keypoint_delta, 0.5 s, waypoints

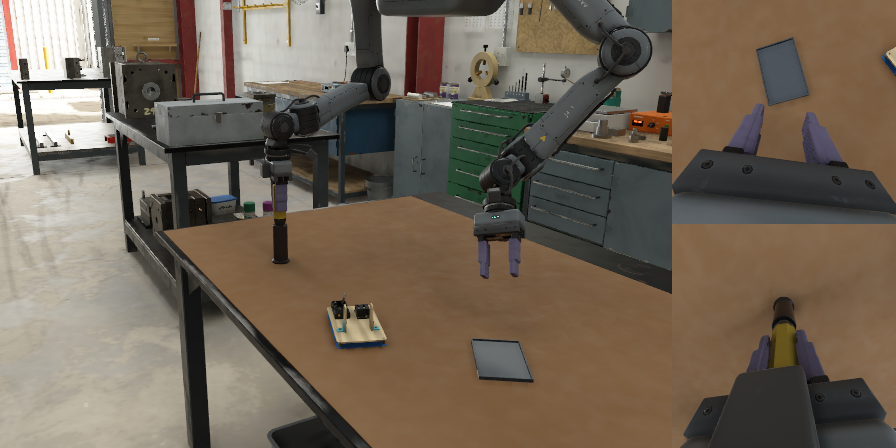R -146 436 1598, 0 100 0, -33 0 94, 32. L 334 462 1195, -9 80 -59, -85 25 46, 50. Base. Camera 594, 0 29 96, 100 -1 0

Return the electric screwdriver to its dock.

R501499500508500478492501523 L501500500
